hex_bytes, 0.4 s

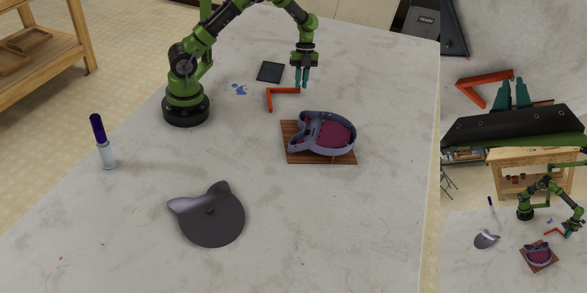R 317 769 1117, 0 94 -34, 100 0 -1, 15. Camera 811, 1 70 71, 100 -1 0

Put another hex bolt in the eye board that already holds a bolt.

800800800800800800ECD
